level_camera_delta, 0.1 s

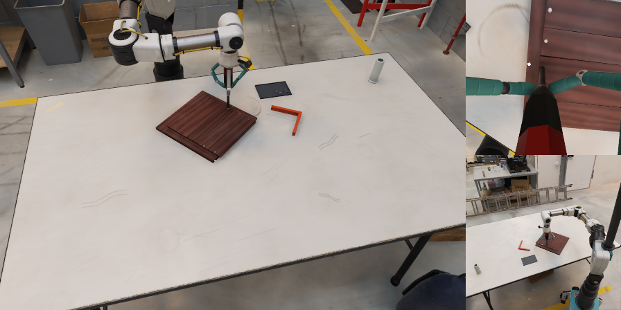R -12 919 1131, -4 100 0, -86 -3 -51, 18, tips 0 -16 167, 14 6 166, -14 6 166. Base. Camera 1783, 1 76 66, 100 -1 0

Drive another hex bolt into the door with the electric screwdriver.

R501499500500500500485t500514492i493496495m513487488 B500500500
